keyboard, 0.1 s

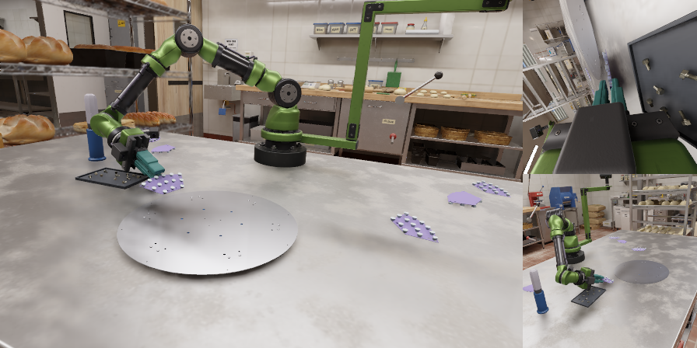R -240 233 703, 75 42 -52, -35 91 24, 10. Camera 263, 2 30 95, 100 -5 0

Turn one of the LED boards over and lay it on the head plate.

> f2 w1
